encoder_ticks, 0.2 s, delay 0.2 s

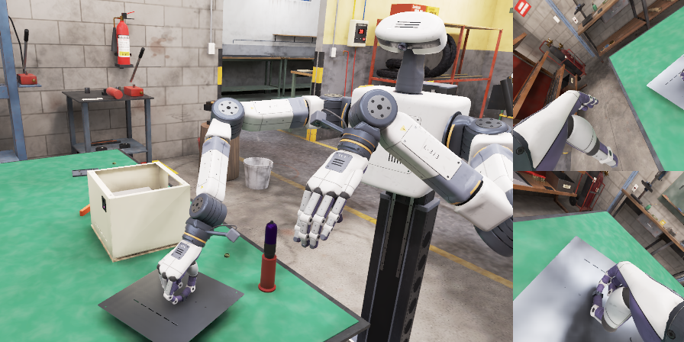R joints 88 33 -123 77 52 -31 73, 685 -199 40, 3 4 -100, 100 7 3, 0, tips 17 35 107, 19 53 109, 7 45 62, -10 43 56, -22 41 51. L joints 74 27 -50 99 45 -103 50, 614 117 333, 0 0 -100, -100 0 0, 96, tips 15 12 123, 21 -106 124, 4 -106 125, -13 -107 122, -28 -104 102. Torso joints 685. Base. Camera 1187 469 655, -71 -63 -32, -68 73 5
3053,2421,645,2923,2640,1694,2884,0,17,35,107,19,53,109,7,45,62,-10,43,56,-22,41,51,2892,2350,1480,3170,2562,878,2614,96,15,12,123,21,-106,124,4,-106,125,-13,-107,122,-28,-104,102,685,0,0,2048

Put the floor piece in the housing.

3075,2430,648,2942,2664,1681,2865,1,21,57,91,24,31,90,7,45,62,-10,43,56,-22,41,51,2892,2351,1480,3172,2562,877,2615,96,15,12,123,21,-106,124,4,-106,125,-13,-107,122,-28,-104,102,685,0,0,2048
